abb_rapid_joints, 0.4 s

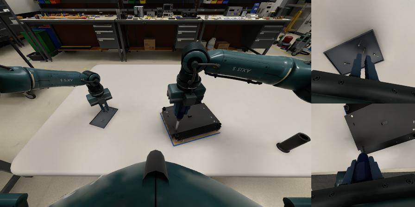R joints 92 34 -85 114 -86 95 70, 391 -97 958, 0 0 -100, 17 -99 0, 29. L joints 97 38 -127 72 -73 61 63, 546 295 800, 0 0 -100, 57 -82 0, 10. Torso joints 352. Base. Head 0 45. Camera 110 0 1283, 71 0 -71, 0 -100 0
T_ROB_R: MoveAbsJ [92.3,34.2,-85.4,113.5,-86.1,94.7,70.0], vmax, fine, tool0;
T_ROB_R: g_MoveTo 28.8;
T_ROB_L: MoveAbsJ [97.1,37.7,-127.1,72.4,-72.8,61.2,63.1], vmax, fine, tool0;
T_ROB_L: g_MoveTo 10.3;
Set_torso [352.4];
Set_base [0.0,0.0,0.0];
Set_head [0.0,45.0];

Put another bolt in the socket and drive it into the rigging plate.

T_ROB_R: MoveAbsJ [88.5,34.0,-81.8,113.6,-88.1,97.3,70.1], vmax, fine, tool0;
T_ROB_R: g_MoveTo 0.2;
T_ROB_L: MoveAbsJ [97.2,37.6,-127.3,72.4,-72.6,61.0,63.1], vmax, fine, tool0;
Set_torso [353.3];
Set_base [0.0,-0.1,0.0];
Set_head [0.1,45.0];
